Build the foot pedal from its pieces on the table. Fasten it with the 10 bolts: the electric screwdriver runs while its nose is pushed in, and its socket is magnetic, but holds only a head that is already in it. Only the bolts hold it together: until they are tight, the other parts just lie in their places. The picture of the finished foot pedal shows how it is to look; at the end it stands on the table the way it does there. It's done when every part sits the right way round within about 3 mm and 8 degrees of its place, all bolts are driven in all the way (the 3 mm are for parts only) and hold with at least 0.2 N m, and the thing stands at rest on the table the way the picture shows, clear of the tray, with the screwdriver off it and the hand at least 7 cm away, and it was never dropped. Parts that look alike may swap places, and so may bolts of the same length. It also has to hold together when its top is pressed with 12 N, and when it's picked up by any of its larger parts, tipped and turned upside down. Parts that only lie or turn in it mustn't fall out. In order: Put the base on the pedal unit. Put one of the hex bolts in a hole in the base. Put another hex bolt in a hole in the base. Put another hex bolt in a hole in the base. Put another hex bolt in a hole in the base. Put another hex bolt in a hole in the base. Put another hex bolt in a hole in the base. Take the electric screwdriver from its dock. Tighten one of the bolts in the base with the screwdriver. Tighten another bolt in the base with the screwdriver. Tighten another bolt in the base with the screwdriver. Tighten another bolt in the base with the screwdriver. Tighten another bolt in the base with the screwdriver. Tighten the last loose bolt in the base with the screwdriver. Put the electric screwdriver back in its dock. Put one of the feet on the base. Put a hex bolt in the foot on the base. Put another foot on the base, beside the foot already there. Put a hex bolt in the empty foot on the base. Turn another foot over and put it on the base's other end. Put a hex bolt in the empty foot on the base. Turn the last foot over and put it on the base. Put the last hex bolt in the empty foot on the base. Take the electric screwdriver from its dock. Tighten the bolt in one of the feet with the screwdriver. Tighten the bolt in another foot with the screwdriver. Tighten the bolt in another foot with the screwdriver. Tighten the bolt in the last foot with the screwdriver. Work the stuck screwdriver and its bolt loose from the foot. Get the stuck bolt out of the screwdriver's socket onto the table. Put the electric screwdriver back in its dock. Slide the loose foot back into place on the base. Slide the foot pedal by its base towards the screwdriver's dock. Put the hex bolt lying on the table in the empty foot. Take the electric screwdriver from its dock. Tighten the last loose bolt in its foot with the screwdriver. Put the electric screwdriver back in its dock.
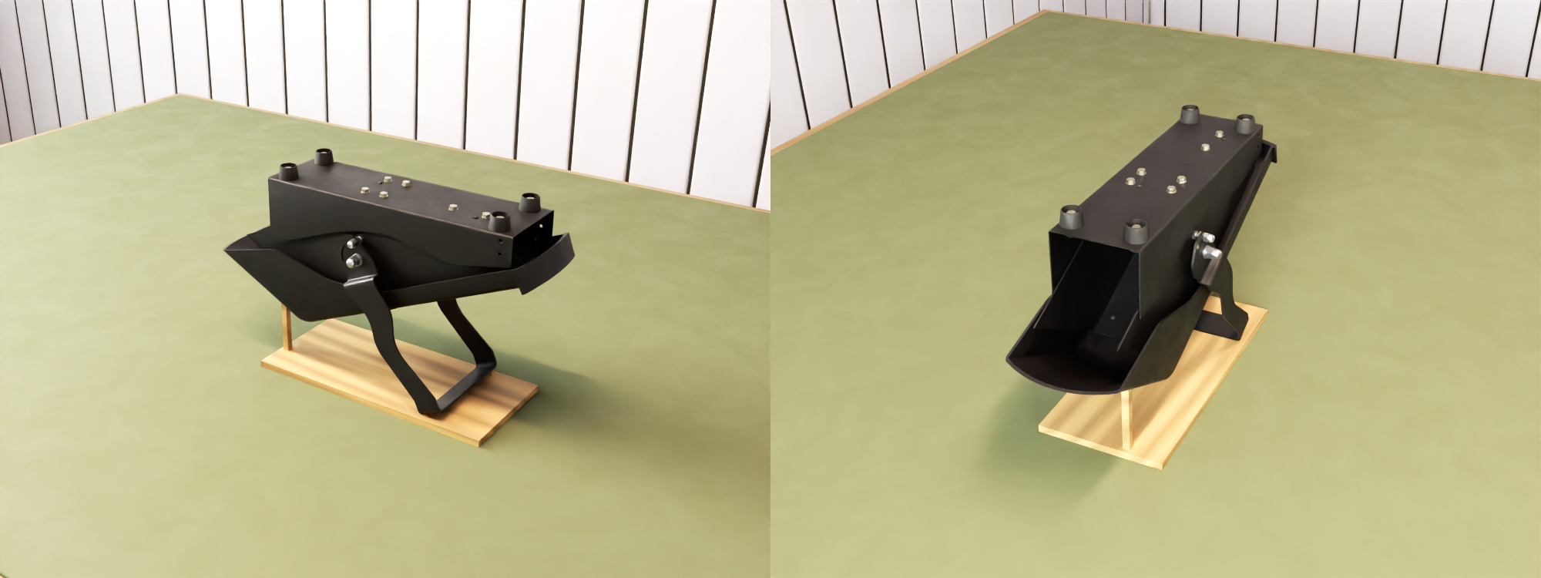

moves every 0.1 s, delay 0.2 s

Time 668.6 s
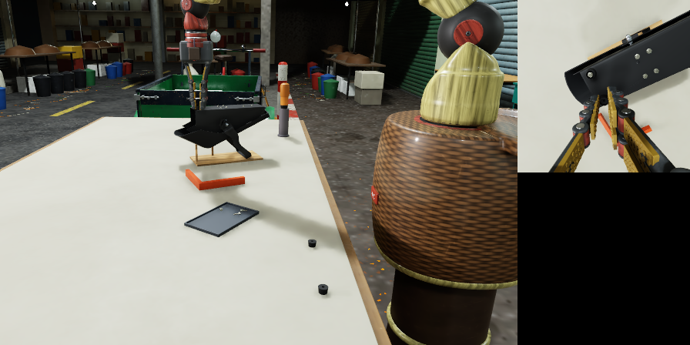C518 R452551575501600497600499497013e537433530

hold
hold
hold
hold
hold
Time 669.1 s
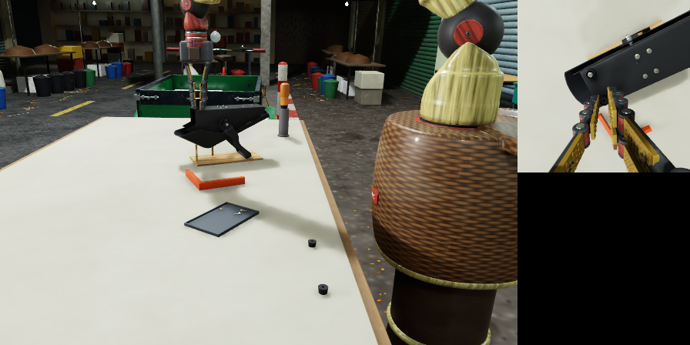C518 R452551575501600497600499497013e537433530

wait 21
R501498498500500500514
R501498498500500500508
hold
hold
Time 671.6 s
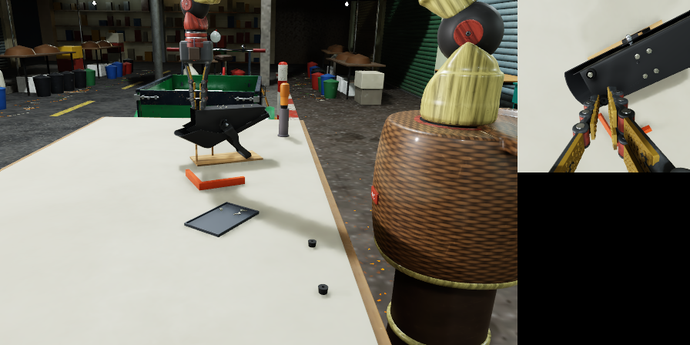C518 R452551575501600497600499497013e537433530

hold
hold
R501497499
R501495500
